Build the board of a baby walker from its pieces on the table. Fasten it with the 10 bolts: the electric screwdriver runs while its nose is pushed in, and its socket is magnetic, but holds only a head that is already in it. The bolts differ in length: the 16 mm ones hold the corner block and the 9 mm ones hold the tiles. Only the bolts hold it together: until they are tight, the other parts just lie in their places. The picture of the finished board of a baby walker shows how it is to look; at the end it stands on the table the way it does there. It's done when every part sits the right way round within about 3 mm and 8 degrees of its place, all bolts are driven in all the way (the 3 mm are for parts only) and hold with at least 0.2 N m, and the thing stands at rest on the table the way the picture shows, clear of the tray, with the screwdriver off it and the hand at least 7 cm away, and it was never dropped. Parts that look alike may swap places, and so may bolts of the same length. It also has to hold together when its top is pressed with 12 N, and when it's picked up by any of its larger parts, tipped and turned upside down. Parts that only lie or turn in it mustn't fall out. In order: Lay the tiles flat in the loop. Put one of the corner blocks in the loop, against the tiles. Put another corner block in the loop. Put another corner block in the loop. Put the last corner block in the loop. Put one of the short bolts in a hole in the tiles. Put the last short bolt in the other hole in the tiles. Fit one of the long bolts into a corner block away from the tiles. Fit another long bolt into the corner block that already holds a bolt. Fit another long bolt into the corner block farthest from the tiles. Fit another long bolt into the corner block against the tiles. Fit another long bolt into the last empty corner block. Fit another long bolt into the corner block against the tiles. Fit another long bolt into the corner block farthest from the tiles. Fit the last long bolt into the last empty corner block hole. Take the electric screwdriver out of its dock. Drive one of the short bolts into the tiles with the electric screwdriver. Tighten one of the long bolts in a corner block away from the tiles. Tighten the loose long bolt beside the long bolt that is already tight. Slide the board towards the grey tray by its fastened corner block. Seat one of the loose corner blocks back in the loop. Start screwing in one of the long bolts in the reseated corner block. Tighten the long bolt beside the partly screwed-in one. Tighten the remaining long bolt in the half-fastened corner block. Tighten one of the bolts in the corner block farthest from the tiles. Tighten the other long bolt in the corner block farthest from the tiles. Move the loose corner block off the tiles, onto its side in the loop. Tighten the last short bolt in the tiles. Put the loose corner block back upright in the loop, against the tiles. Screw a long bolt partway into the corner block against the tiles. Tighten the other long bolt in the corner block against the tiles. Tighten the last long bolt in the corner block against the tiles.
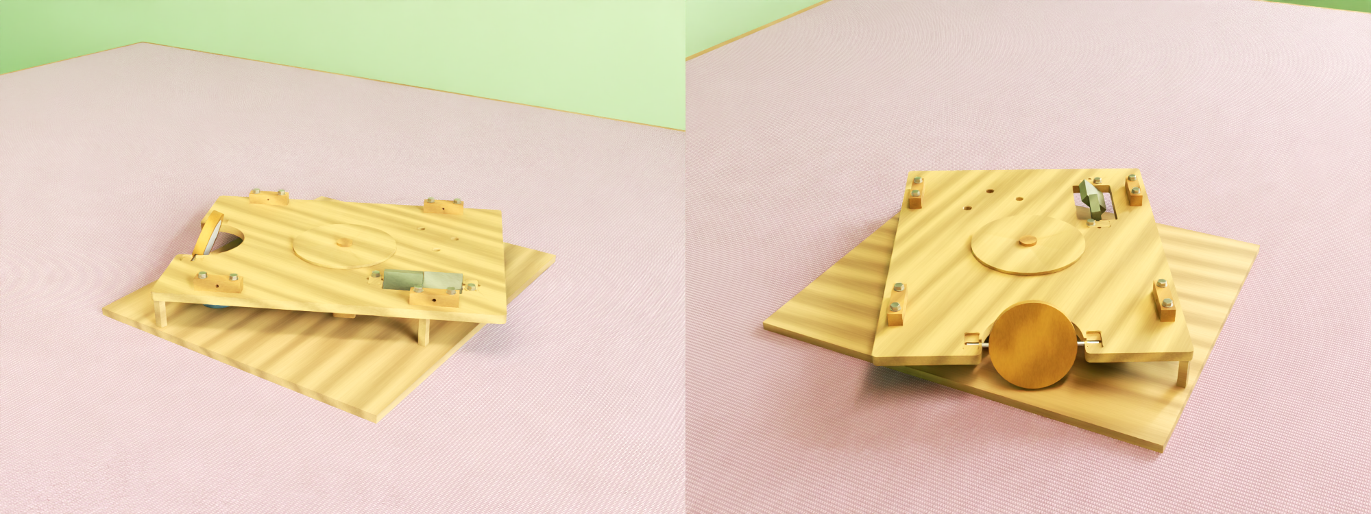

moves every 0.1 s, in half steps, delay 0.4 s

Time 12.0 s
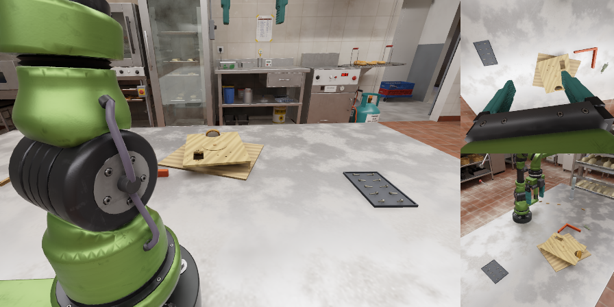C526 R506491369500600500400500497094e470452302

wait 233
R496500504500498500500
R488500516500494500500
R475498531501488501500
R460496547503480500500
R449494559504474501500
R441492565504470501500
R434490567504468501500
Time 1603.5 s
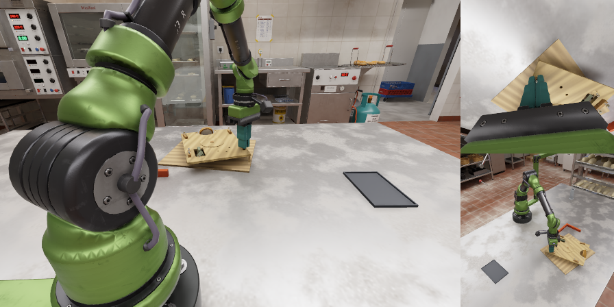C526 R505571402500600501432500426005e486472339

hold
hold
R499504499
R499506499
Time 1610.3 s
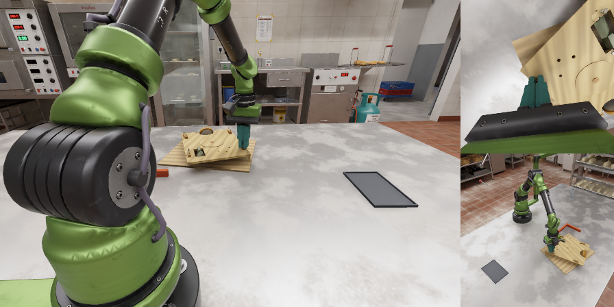C526 R505571402501600501405500532005e477472341

hold
hold
R499498499499500501514
R499498499499500501506
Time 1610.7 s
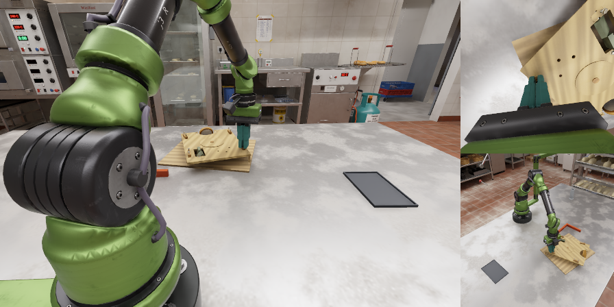C526 R505571402500600501405500532005e477472341

hold
R500500500
hold
hold
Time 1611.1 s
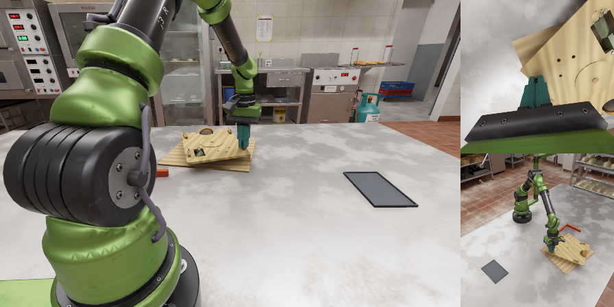C526 R505571402500600501405500532005e477472341

hold
hold
hold
hold
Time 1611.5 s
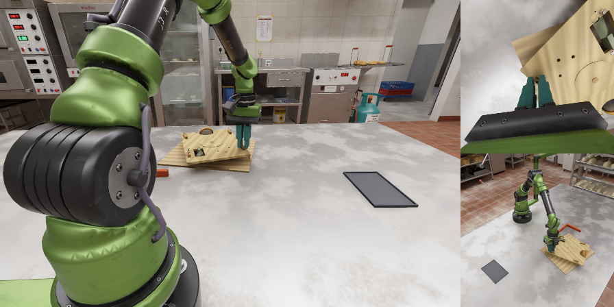C526 R505571402500600501405500532011e477472341

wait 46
R500498500
R500492500
R500486500500494500500
R499482501500484500500
R499482501500472500500
R499486504500460500500
R500492506500448500500
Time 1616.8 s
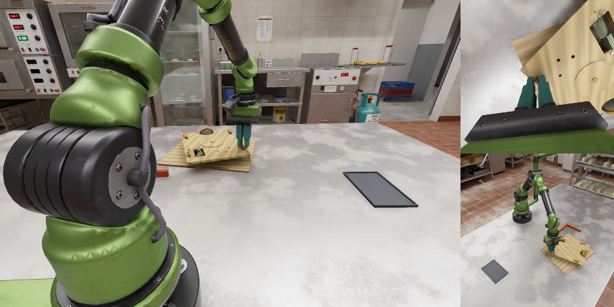C526 R505570402500600501405500532011e477472341

R499496504500442500500
R497498503499438499500
R497498503499438499500
R497500503500438500500
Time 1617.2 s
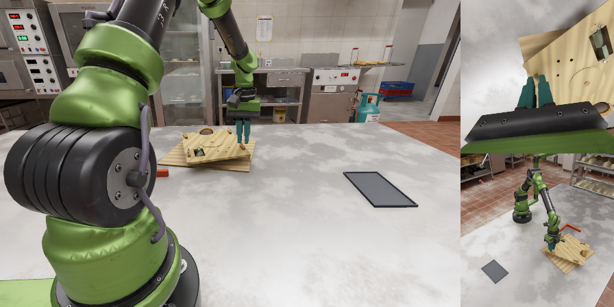C526 R504567402500600501401500513011e478471340

R499502501500438500500
R497502503500438500500
R499500504500438500500
R499500504500438500500
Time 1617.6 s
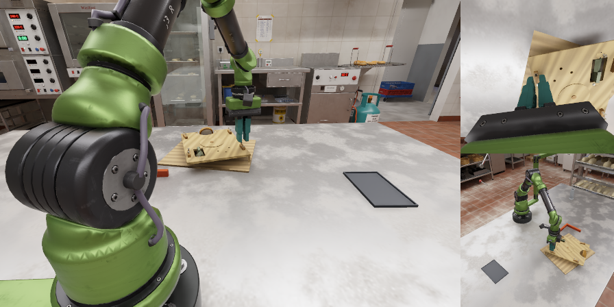C526 R504566403500600500405500468011e481471339

R497500503500440500500
R497500503500440500500
R499500501500438500500
R497500503500438500500
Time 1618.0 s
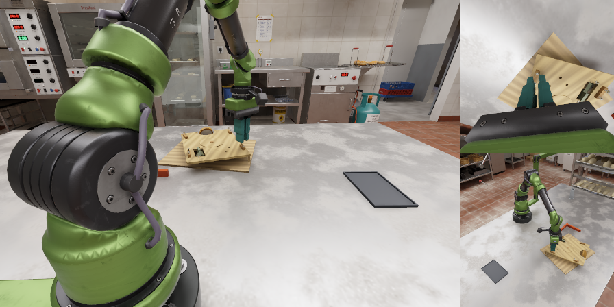C526 R503566404500600500429500429011e483471339

R499500504500438500500
R499500504500438500500
R499502504500438500500
R499502504500438500500
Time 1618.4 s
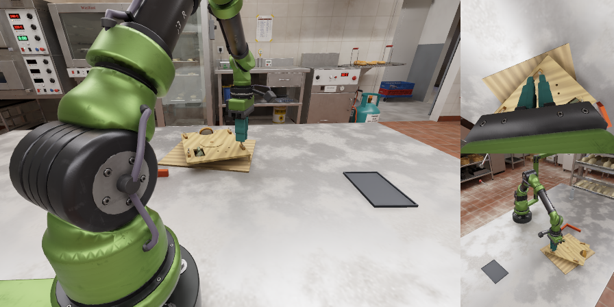C526 R503566405500600500467500405011e486472338

R499502504500438500500
R499502504500442500500
R497502503500448500500
R499502501500456500500
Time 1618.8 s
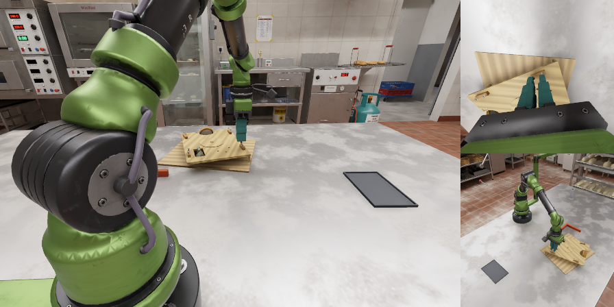C526 R503566405500600500513500401011e489473338

R499502501500470500500
R500502503500484500500
R501500501
R500500500500498500500
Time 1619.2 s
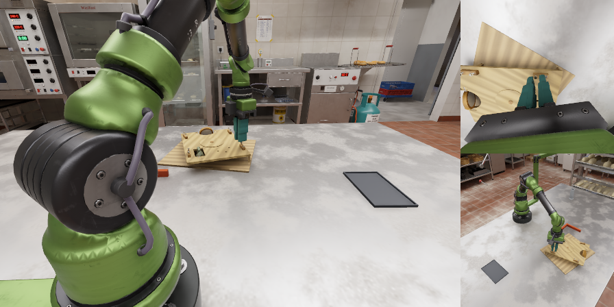C526 R502567406500600500553500415011e491474338

hold
R500500500
hold
hold
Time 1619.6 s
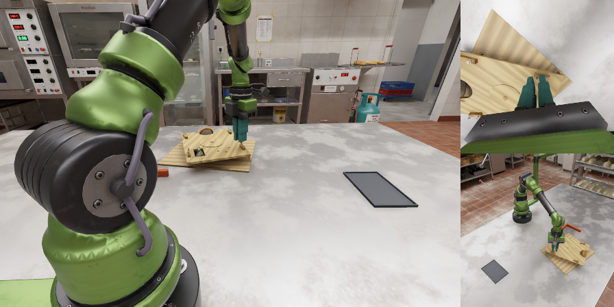C526 R502567407500600500565500424011e492475338

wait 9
R500502500
hold
R499504499
R499504499501500499500
hold
hold
hold
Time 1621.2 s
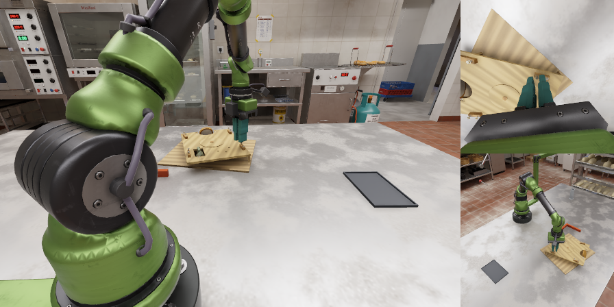C526 R502567407500600500565500424011e492475338

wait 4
R499504499
R499506499
R499508499
R499508499
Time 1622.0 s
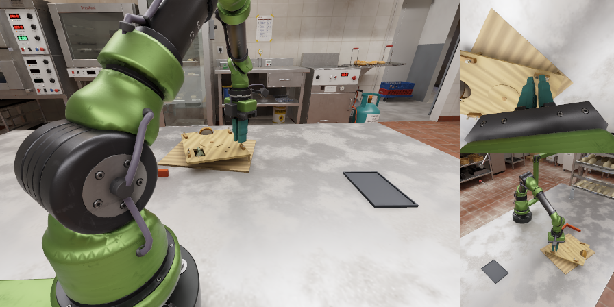C526 R502568406501600500565500424011e492475338

R500508500
R500506500
hold
R500502500
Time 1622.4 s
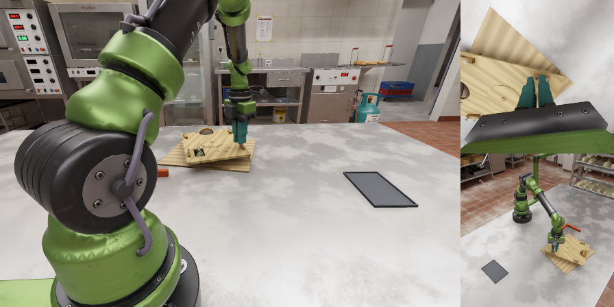C526 R502569406501600500565500424011e492475338

hold
hold
hold
hold
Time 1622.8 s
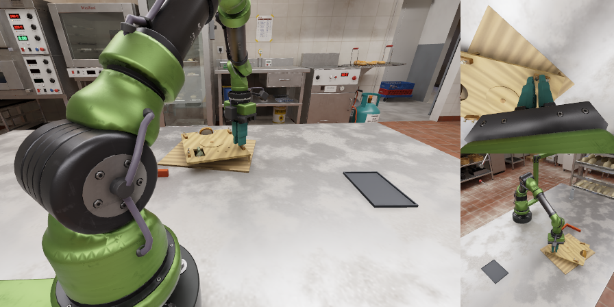C526 R502570406501600500565500424011e492475338

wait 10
R500500500500502500497
R500500500500502500508
hold
hold
R500500500500500500497
hold
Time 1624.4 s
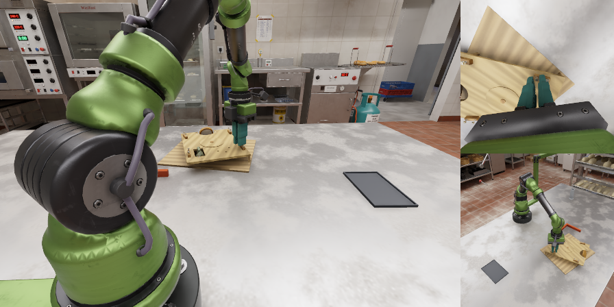C526 R502570406501600500565500424011e492475338

hold
R500500500500500500508
hold
R500500500500500500497
R500500500500502500500
R500500500500516500500
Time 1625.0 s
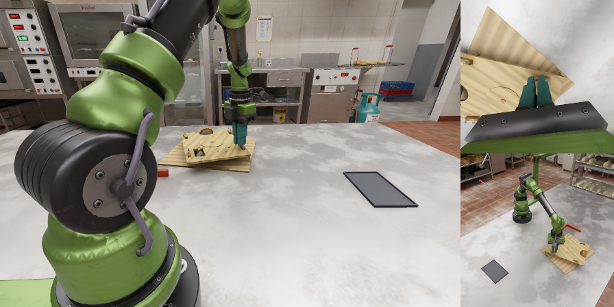C526 R502570406501600500565500424009e492475338

R500500500500500500508
hold
R500500500500494500508
hold
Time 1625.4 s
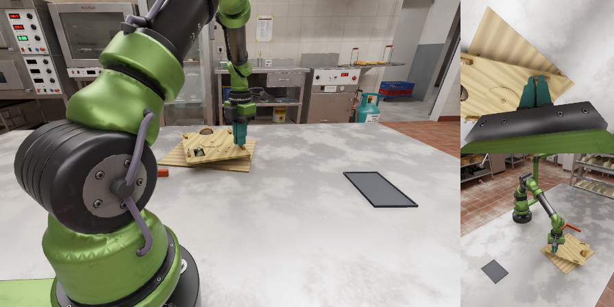C526 R502570406501600500564500424007e492475338

hold
hold
hold
R501500501
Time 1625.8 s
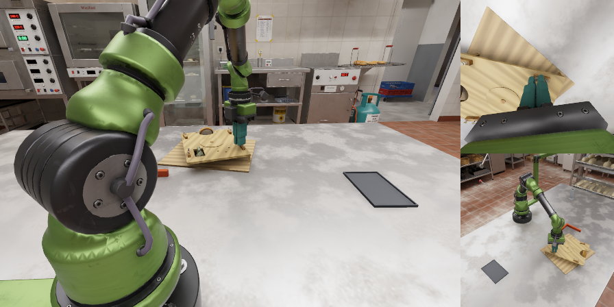C526 R502570406501600500564500423006e492475339

hold
hold
hold
R502500504501512501500
R502500504501530501500
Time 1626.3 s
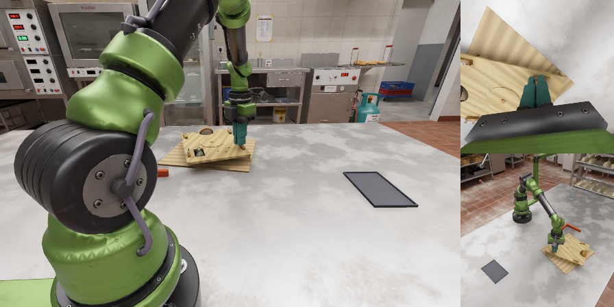C526 R502570406501600500564500423006e492475339

R500500503500550500500
R499500504501566499500
R499502504501576499500
R500502506500578500500
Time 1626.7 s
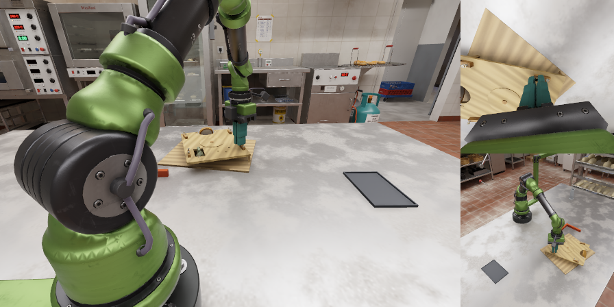C526 R502570406500600500559500420007e492476339

R500502506500578500500
R502502504500578500500
R502502504500576500500
R503502503500576500500
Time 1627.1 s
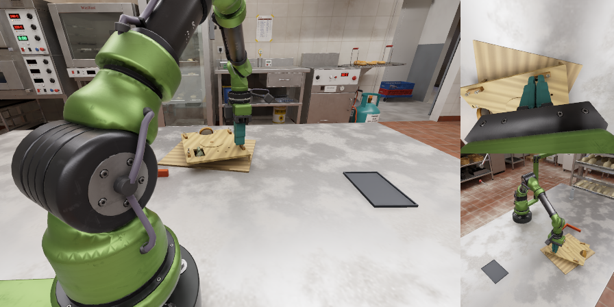C526 R502570407500600500514500401006e489475340

R503502503500578500500
R503502503500578500500
R504502501500578500500
R504500501500578500500
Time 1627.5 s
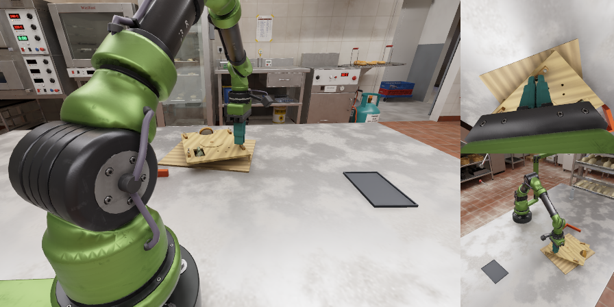C526 R502570408500600500459500409006e486475342

R506500500500576500500
R506500500499576499500
R506500500499578499500
R506500500500578500500
